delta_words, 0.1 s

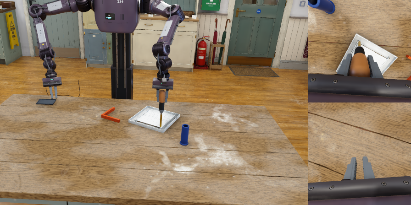R -597 756 1665, 21 82 -53, -93 0 -38, 14. L 68 664 1472, 0 100 0, -100 0 7, 35. Base. Camera 862, 2 42 91, 100 -4 0

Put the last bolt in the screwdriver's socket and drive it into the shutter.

R right 0 L down 1 away 1 close 10 B500500500
